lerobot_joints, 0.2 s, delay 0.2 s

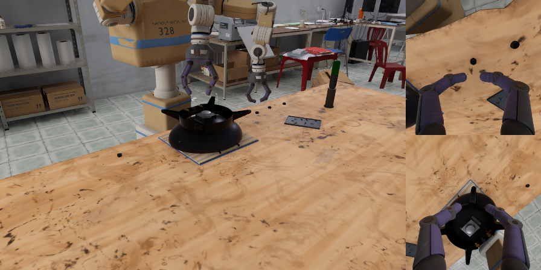R joints 119 15 -122 88 -75 17 -57, 465 -248 237, 12 -19 -97, -83 -56 1, 46, tips 0 -31 146, 0 31 147. L joints 87 30 -110 98 -64 -11 40, 398 226 55, 9 -4 -99, 43 90 0, 22, tips 0 19 130, 0 -19 131. Torso joints 515. Base. Camera 1137 -950 542, -61 66 -43, 73 68 0
{"right_j1.pos": 118.6, "right_j2.pos": 15.3, "right_j3.pos": -122.4, "right_j4.pos": 87.7, "right_j5.pos": -74.7, "right_j6.pos": 16.8, "right_j7.pos": -56.6, "right_grip.pos": 36, "right_thumb_x.pos": 0.0, "right_thumb_y.pos": -31.4, "right_thumb_z.pos": 145.6, "right_index_x.pos": 0.0, "right_index_y.pos": 31.0, "right_index_z.pos": 146.9, "left_j1.pos": 86.5, "left_j2.pos": 30.5, "left_j3.pos": -110.3, "left_j4.pos": 97.7, "left_j5.pos": -63.6, "left_j6.pos": -10.7, "left_j7.pos": 40.4, "left_grip.pos": 17, "left_thumb_x.pos": 0.0, "left_thumb_y.pos": 19.4, "left_thumb_z.pos": 130.0, "left_index_x.pos": 0.0, "left_index_y.pos": -19.2, "left_index_z.pos": 130.8, "t1.pos": 514.8, "forward.pos": 0.0, "left.pos": 0.0, "turn_left.pos": 0.0}

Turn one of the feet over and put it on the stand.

{"right_j1.pos": 118.6, "right_j2.pos": 15.4, "right_j3.pos": -122.4, "right_j4.pos": 87.8, "right_j5.pos": -74.7, "right_j6.pos": 16.8, "right_j7.pos": -56.5, "right_grip.pos": 36, "right_thumb_x.pos": 0.0, "right_thumb_y.pos": -31.4, "right_thumb_z.pos": 145.7, "right_index_x.pos": 0.0, "right_index_y.pos": 31.0, "right_index_z.pos": 147.0, "left_j1.pos": 85.9, "left_j2.pos": 25.0, "left_j3.pos": -111.0, "left_j4.pos": 89.0, "left_j5.pos": -66.9, "left_j6.pos": -4.5, "left_j7.pos": 38.8, "left_grip.pos": 18, "left_thumb_x.pos": 0.0, "left_thumb_y.pos": 19.6, "left_thumb_z.pos": 130.1, "left_index_x.pos": 0.0, "left_index_y.pos": -19.5, "left_index_z.pos": 130.9, "t1.pos": 514.8, "forward.pos": 0.0, "left.pos": 0.0, "turn_left.pos": 0.0}
